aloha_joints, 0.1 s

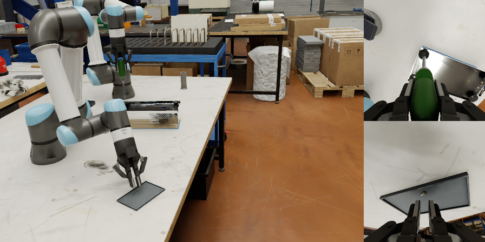R joints -33 20 137 186 98 13, 537 -604 45, 34 -37 -86, 74 67 0, 13. L joints 47 -10 107 98 90 -13, 248 23 299, 2 -2 -100, 86 51 1, 30. Camera 982 -1583 703, -24 89 -38, 97 24 -4
[0.820, -0.181, 1.865, 1.709, 1.573, -0.220, 0.35, -0.570, 0.342, 2.393, 3.246, 1.702, 0.224, 0.15]

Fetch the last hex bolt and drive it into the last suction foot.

[0.817, -0.177, 1.879, 1.713, 1.571, -0.231, 0.00, -0.570, 0.341, 2.394, 3.245, 1.702, 0.224, 0.15]
